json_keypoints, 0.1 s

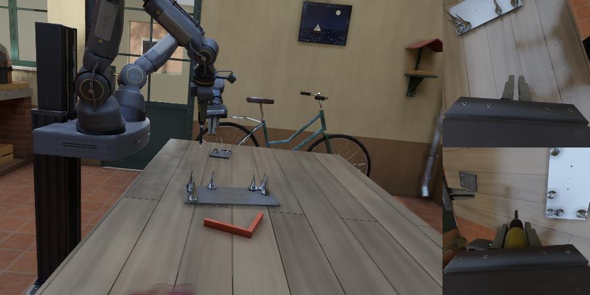R 404 -126 259, -1 43 -90, 17 -89 -43, 35. L 431 142 148, 0 -50 -86, -95 28 -16, 8. Base. Camera 482 -1251 415, 0 97 -23, 100 2 9
{"right": {"points": [406.0, -177.6, 367.6, 399.6, -101.8, 270.9, 408.9, -150.2, 247.7]}, "left": {"points": [431.4, 202.9, 251.3, 418.0, 146.4, 145.4, 444.8, 138.5, 150.0]}, "base": [0.0, 0.0, 0.000]}

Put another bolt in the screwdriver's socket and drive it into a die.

{"right": {"points": [396.2, -171.8, 383.6, 392.4, -136.1, 268.6, 395.8, -155.6, 264.3]}, "left": {"points": [440.2, 240.8, 249.8, 428.0, 201.4, 136.2, 451.4, 185.4, 143.0]}}
